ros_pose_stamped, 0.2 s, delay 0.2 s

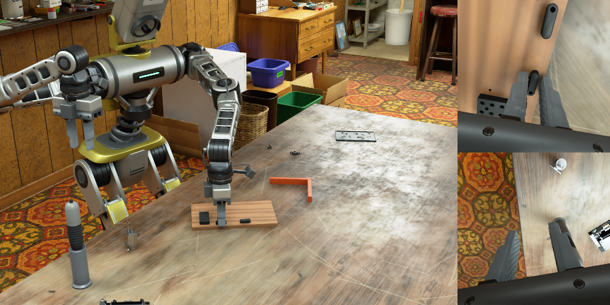R 380 -396 301, 0 0 -100, 91 40 0, 36. L 523 -77 24, 0 0 -100, 78 -62 0, 15. Base. Camera 1666 -1073 853, -69 62 -38, 67 74 -2
right_pose: {position: {x: 0.3800, y: -0.3963, z: 0.3013}, orientation: {x: 0.546, y: 0.838, z: 0.001, w: 0.002}}
right_gripper: {position: 0.0357}
left_pose: {position: {x: 0.5231, y: -0.0765, z: 0.0239}, orientation: {x: 0.900, y: 0.436, z: -0.002, w: 0.000}}
left_gripper: {position: 0.0149}
base: {forward: 0.0000, left: 0.0000, turn_left: 0.000}

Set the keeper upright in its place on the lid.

right_pose: {position: {x: 0.3799, y: -0.3962, z: 0.3016}, orientation: {x: 0.546, y: 0.838, z: 0.001, w: 0.002}}
left_pose: {position: {x: 0.5232, y: -0.0764, z: 0.0259}, orientation: {x: 0.900, y: 0.436, z: -0.001, w: 0.001}}
left_gripper: {position: 0.0152}
